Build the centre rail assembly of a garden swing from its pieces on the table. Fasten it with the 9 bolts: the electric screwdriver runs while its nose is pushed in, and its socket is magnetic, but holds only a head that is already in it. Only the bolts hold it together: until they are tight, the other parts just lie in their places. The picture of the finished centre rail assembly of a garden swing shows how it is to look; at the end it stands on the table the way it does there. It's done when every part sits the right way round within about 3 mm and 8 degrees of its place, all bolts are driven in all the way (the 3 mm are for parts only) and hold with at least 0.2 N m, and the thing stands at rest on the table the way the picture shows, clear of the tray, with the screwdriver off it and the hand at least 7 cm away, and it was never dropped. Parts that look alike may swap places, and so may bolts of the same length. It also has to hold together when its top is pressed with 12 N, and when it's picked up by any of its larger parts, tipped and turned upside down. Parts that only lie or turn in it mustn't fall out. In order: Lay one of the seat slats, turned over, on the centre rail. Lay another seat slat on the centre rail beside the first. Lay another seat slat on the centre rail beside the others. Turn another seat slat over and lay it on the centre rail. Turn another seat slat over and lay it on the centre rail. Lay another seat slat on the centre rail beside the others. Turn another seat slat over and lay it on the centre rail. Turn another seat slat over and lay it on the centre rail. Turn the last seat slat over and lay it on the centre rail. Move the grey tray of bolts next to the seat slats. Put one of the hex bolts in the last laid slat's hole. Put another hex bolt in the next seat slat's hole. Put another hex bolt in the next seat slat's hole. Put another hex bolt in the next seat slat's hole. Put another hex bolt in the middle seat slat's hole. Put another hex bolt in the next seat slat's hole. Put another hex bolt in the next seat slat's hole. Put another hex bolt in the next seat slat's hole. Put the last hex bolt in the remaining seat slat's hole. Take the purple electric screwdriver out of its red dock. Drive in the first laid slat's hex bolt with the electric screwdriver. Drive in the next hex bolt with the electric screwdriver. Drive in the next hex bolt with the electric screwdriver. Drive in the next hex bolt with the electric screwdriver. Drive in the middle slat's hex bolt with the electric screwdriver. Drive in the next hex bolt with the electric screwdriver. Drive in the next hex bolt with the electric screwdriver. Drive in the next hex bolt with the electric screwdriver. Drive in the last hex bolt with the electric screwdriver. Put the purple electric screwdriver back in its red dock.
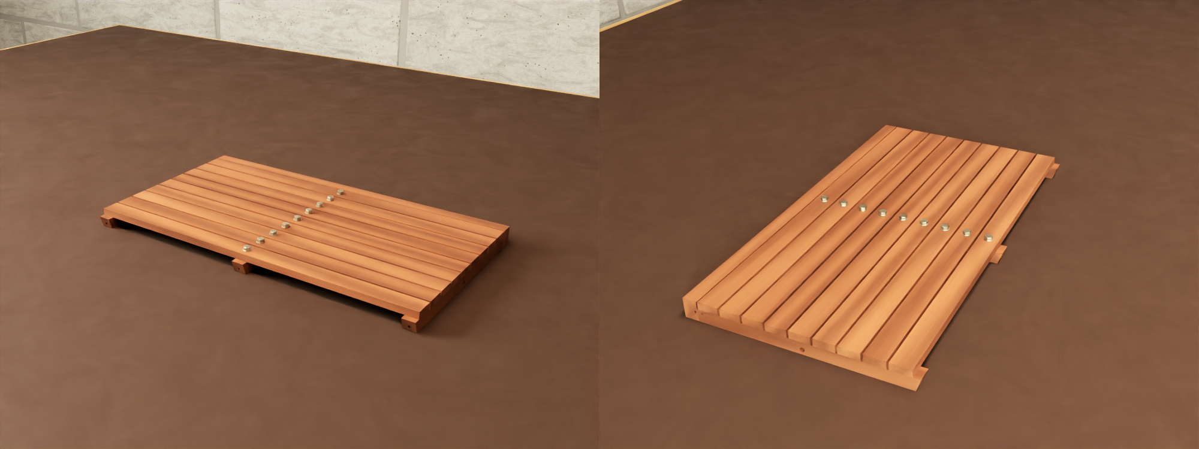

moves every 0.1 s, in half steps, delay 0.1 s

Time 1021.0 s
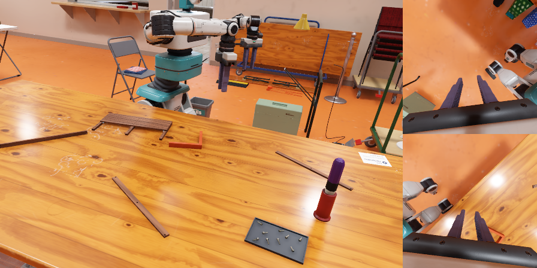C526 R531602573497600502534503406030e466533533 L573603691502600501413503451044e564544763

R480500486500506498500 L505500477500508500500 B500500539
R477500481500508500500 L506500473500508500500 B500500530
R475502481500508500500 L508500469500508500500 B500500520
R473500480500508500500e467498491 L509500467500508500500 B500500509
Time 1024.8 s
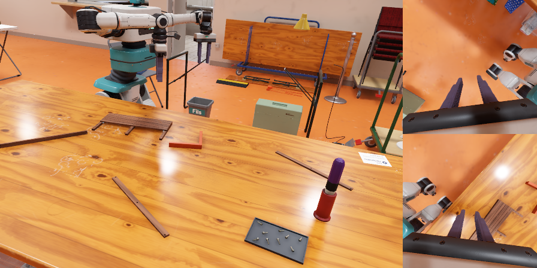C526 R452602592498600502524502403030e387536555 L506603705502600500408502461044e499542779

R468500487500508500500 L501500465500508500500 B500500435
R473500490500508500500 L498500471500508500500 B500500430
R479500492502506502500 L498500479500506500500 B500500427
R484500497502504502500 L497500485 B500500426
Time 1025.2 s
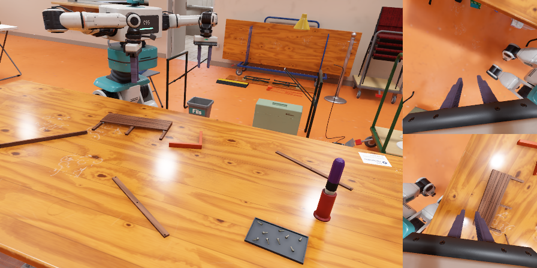C526 R424602581499600502498502400030e352538560 L506604675502600500401502486044e517542749

R492500498500502500500 L498500491498502500500 B500500427
B500500429
R504500501 L501500506 B500500434
R512500500500496500500 L503500513500498500500 B500500442
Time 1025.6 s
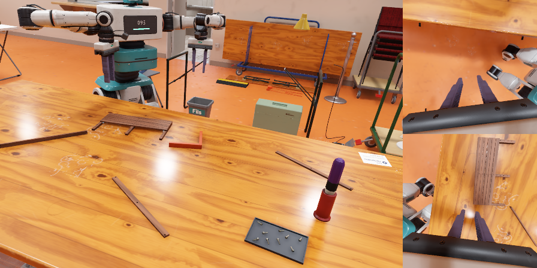C526 R396602577499600503473503404030e321539575 L499603648502600499401502511044e527542718

R520500500500494502500 L508500518500494500500 B500500450
R527500499500494502500 L514500523500492500500 B500500460
R531500498500492500500 L517500526500492500500 B500500471
R535498497500490500500 L518500530500492500500 B500500483
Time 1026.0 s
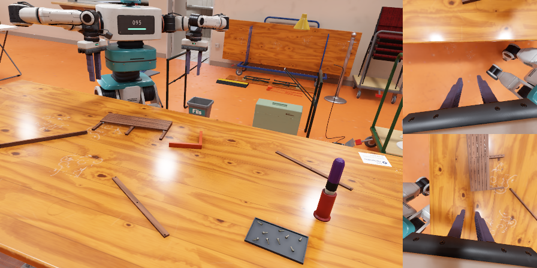C526 R382603578499600503462502408030e308538585 L493603636502600499403502523044e530542701

R538498496500490500500 L519500535500490500500
R538500496500492500500 L517500534500490500500
R529500498500494500500 L513500525500492500500
R515500499 L505500513
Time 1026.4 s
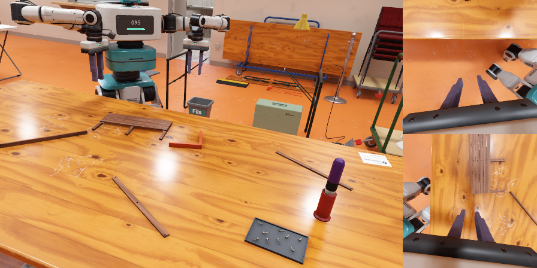C526 R387602578499600503466502406030e312536583 L495603640502600499402502519044e531543706

L501500504
R502500498 L502500502
R502500500500498500500
hold
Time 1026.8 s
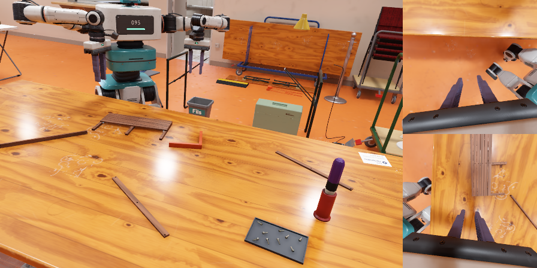C526 R389602578499600503467502406030e314535582 L496603642502600499401502517044e531543708

hold
hold
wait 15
R495506493500496500500
R484516478498488500500
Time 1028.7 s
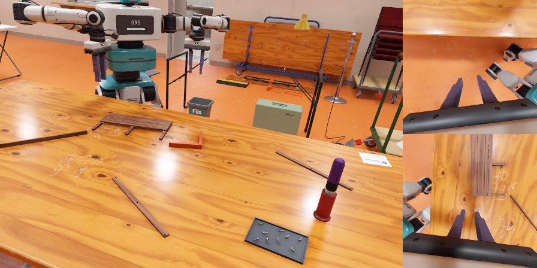C526 R389602578499600503468502405030e314535582 L496603642502600499401502517044e531543708

R473528464495480497503
R465538452493472496500
R463544443493468496496
R460544439492468498500
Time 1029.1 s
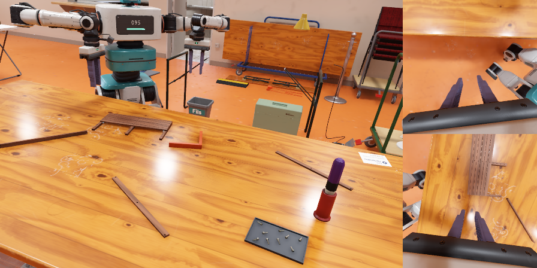C526 R384608570500600500482500402033e309539585 L496603642502600499401502517044e531543708

R456544436492466498491
R457544434490466498500
R458544436490466498500
R458544438490466498500
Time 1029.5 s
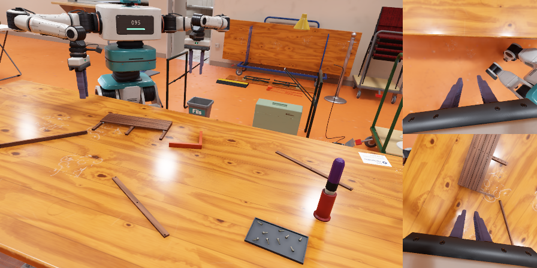C526 R375618556503600494508494400024e302545589 L496603642502600499401502517044e531543708

R458544438488466500496
R459544440488466500500
R463542443490468500500
R468538446489470502500
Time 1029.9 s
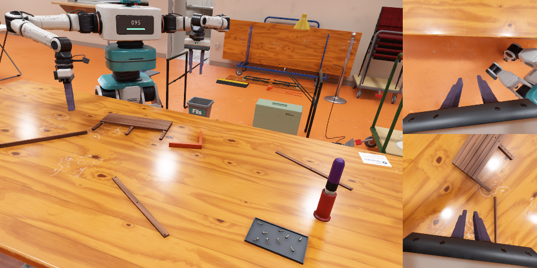C526 R366628542506599488533487407020e298548593 L496603642502600499401502517044e531543708

R474530456491476502500e502500498
R481520472494486501500
R489512483496492499503
hold
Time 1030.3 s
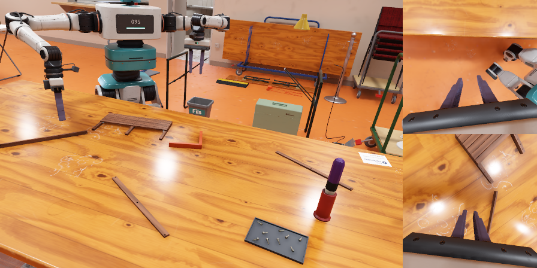C526 R360635533508598484549482415020e298548593 L496603642502600499401502517044e532542708

hold
hold
R500500500500500500496
hold
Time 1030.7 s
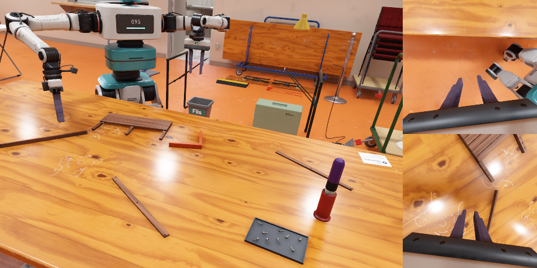C526 R360636532509598483551481416023e297549593 L496603642502600499401502517044e532542708

hold
R500500500500500500506
hold
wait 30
R506500489504500503500
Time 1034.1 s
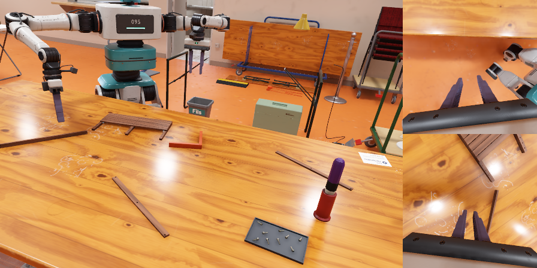C526 R360636532509598483551481416019e297549593 L496603642502600499401502517044e532542708

R518502473509500506500
R527504457511500506500
R533504450512500509500
R533502448514500509500e591496447
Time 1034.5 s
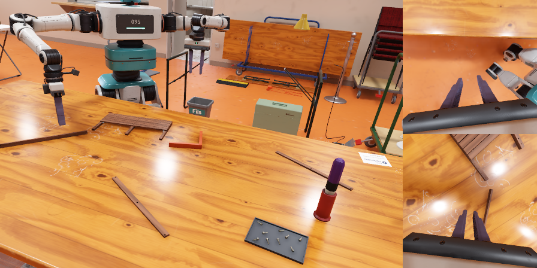C526 R364636525504599490551489415019e305549586 L496603642502600499401502517044e532542708

R536500446514500509500 Le500506500
R530506455511500508500e589508463
R521512468507500506500
R513512476
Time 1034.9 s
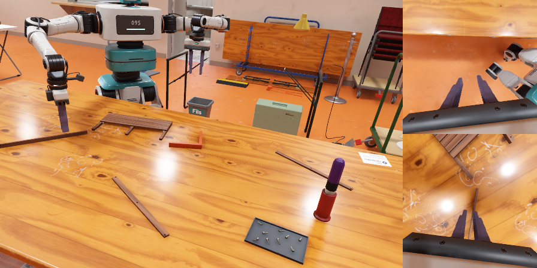C526 R371637514498600500552501415019e326550576 L496604642502600499401502517044e531543708

R504524491
R504518493
R506510491
R506502489500500500500
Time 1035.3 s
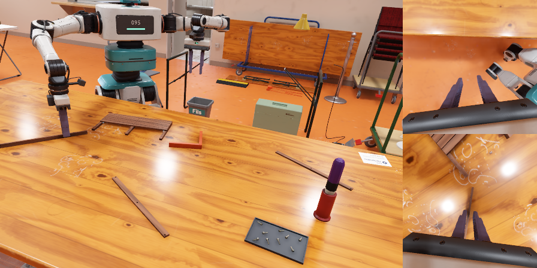C526 R373641512498600501552502415019e333553574 L496603642502600499401502517044e531543708

R506498489
R506498489
R504500493
R503500496
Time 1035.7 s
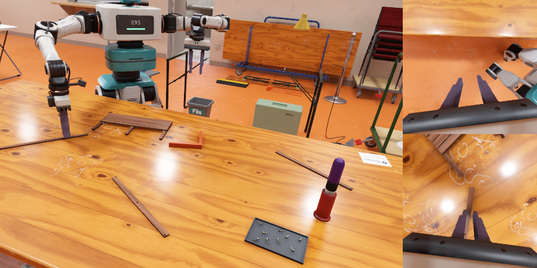C526 R374641510498600501552502415019e337554574 L496603642502600499401502517044e531543708

hold
hold
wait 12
R498500498
R487502493
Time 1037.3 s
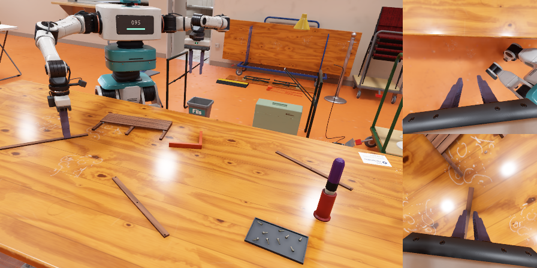C526 R375641509498600501552502415019e338554573 L496603642502600499401502517044e531543708

R476502489500500500503
R464500484
R461500482500500500505
R461500482
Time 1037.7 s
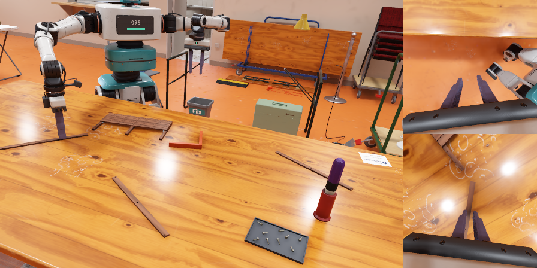C526 R370641507498600501552502415019e337555574 L496603642502600499401502517044e531543708

R463500482
R465504482
R468506485
R476508489
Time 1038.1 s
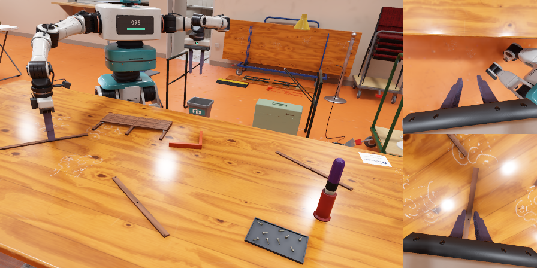C526 R361641503498600501552502415024e339556574 L496603642502600499401502517044e531543708

R487510493500500502505
R496512497
R500510498
R500506500
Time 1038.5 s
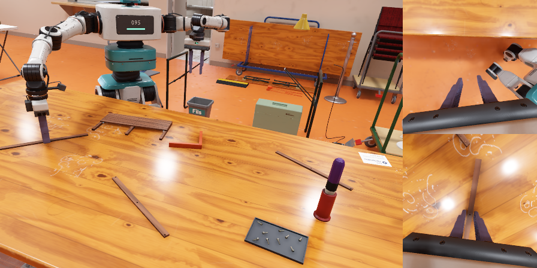C526 R358644501497600501552503415024e341559573 L496603642502600499401502517044e531543708

R500504500500500500497
hold
R500504500500500500500
hold
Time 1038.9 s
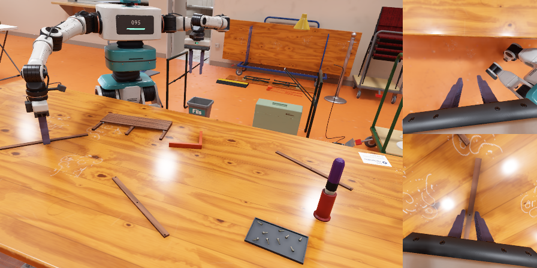C526 R358644501497600501552502415029e342559573 L496603642502600499401502517044e531543708

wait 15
R500502500
R500498500
R500494500
hold
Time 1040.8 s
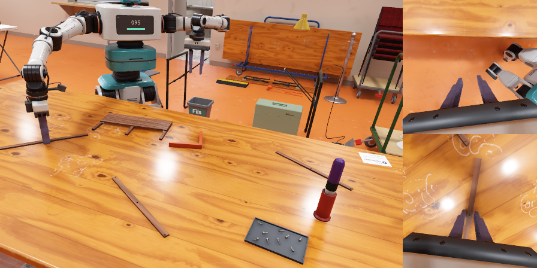C526 R358644501497600501552502415026e341559573 L496603642502600499401502517044e531543708

R500496500
hold
R500498500
R500498500500500500474
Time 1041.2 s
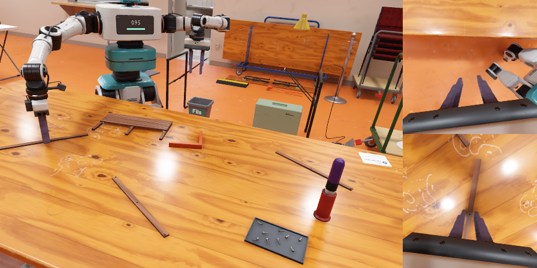C526 R358643501497600501552502415026e341558573 L496603642502600499401502517044e531543708

hold
hold
hold
hold
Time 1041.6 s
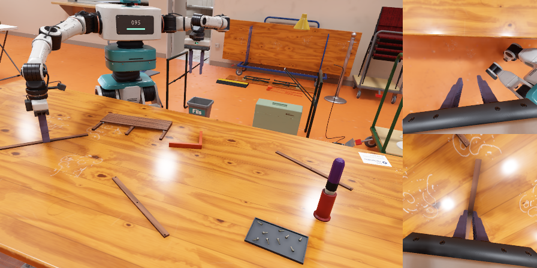C526 R358643501497600501552502415015e341558573 L496603642502600499401502517044e531543708

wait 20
R500490500
R500474500
R505462503500502500500
R516458510500506500500
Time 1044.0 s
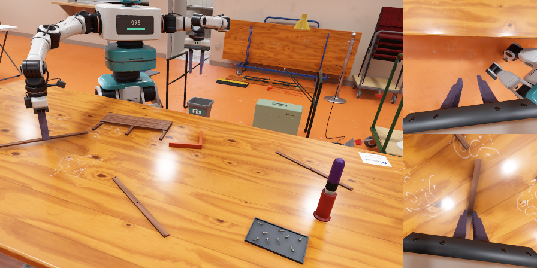C526 R358639501497600501552502414015e339557573 L496603642502600499401502517044e531543708

R531462517500510500500
R550472527500512500500
R566482534502516500500
R579492541502522498500
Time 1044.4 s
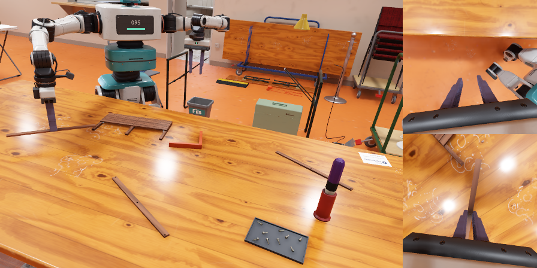C526 R366632506497600501544502410015e335551574 L496603642502600499401502517044e531543708

R587496543500524498500
R587496543500524500500e521486496
R586496540500524500500
R588500541500522498500
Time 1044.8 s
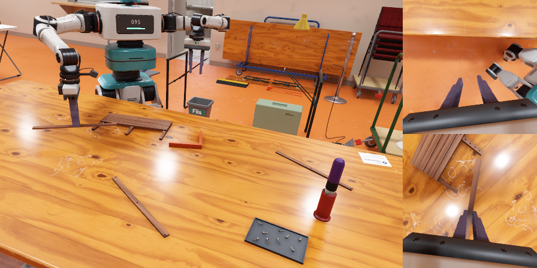C526 R385630515497600501527502404015e337548573 L496603642502600499401502517044e531543708

R587500543500522498500
R587496543500524498500
R589494543500524498500
R587496543502524500500e557492500
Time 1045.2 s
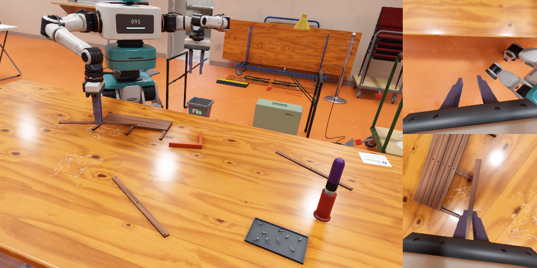C526 R405630525498600502510502400015e346547572 L496604642502600499401502517044e532542708

R585498542500522500500 Le500506500
R584500540500522500500e556496504
R572504535500520500500 Le500504500
R559510529500516498500e547504508
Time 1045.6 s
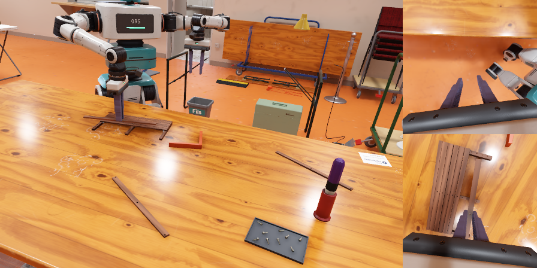C526 R423629534498600502492502400015e359546573 L496603642502600499401502517044e532542708

R543522521500512498500 Le500506500
R526520512e522510504
R511524506500502500500 Le500494502
R502524502
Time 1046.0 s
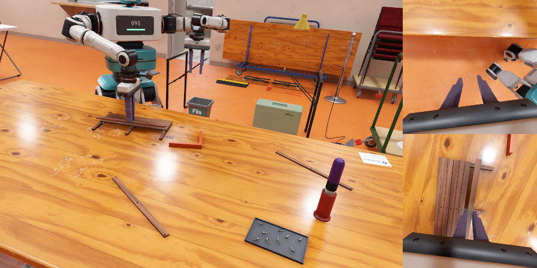C526 R431635538499600503485502401015e367547574 L496604643502600499401502517044e532544708

R500510500
hold
hold
hold
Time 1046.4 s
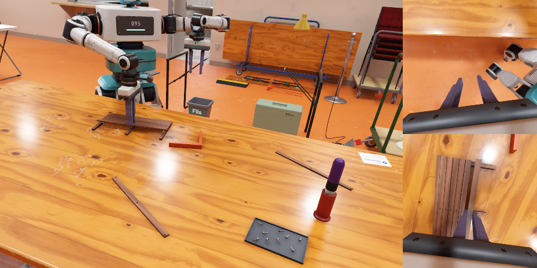C526 R431637538499600503485502401015e368549574 L496603642502600499401502517044e531543708

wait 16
R501504504
R502508509
R500510510
R498508508
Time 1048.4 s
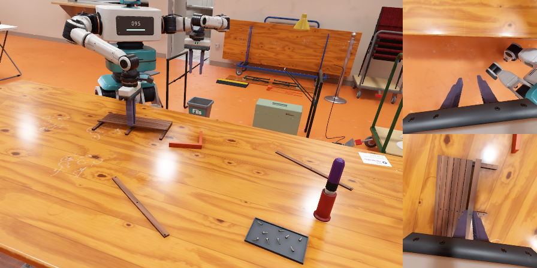C526 R432638539499600503485502401015e368550574 L496603642502600499401502517044e531543708

R499508504
R500508502
R502506500
R502504500
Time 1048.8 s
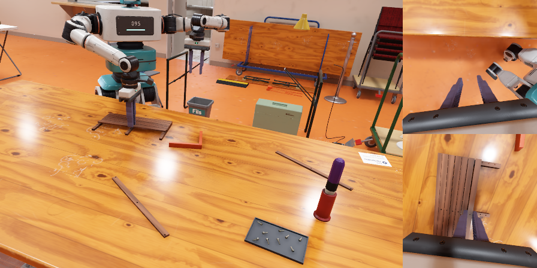C526 R431640540499600503485502401015e367550574 L496603642502600499401502517044e531543708

hold
R500502500
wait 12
R498500500500500500514
R500500500500500500506
R500500500
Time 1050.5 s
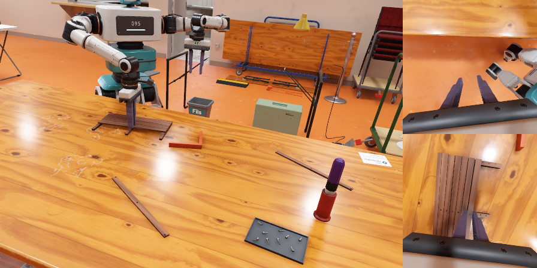C526 R431640540499600503485503401015e367551574 L496603642502600499401502517044e531543708

hold
hold
hold
R500492500500500500510
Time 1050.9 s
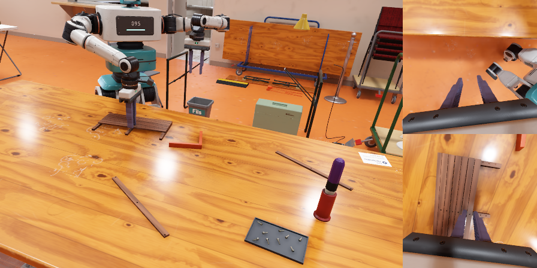C526 R431640540499600503485502401021e367551574 L496603642502600499401502517044e531543708

R500476500
R502464500500500500523
R502464500
R500474500
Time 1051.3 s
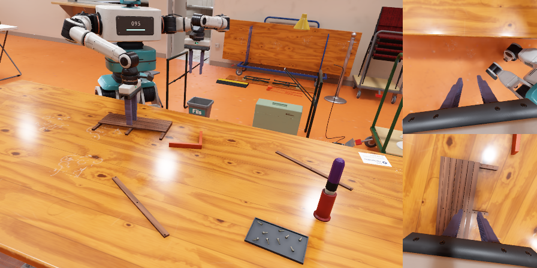C526 R432635540499600503485502401044e367548574 L496603642502600499401502517044e531543708

hold
R500498500
hold
hold
hold
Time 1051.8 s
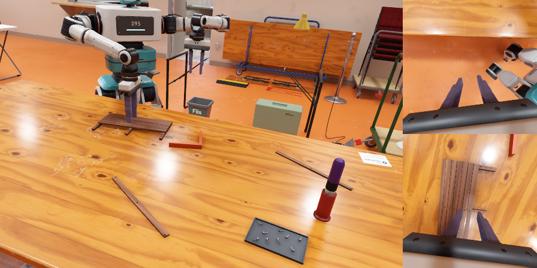C526 R432632540499600503485502401044e366547574 L496603642502600499401502517044e531543708

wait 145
R498498502
R491488506500502500500
R483478515
R470468528500504500500
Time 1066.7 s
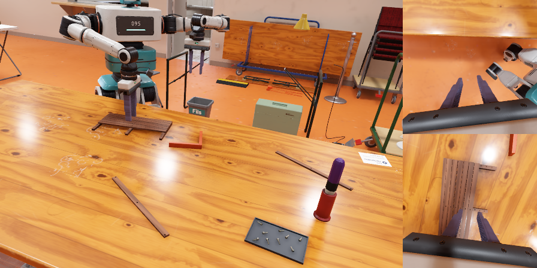C526 R430630541499600503484502401044e365546574 L496603642502600499401502517044e531543708

R459460539500506500500
R446458546500506500500
R436458552500508500500
R435460556502508500500
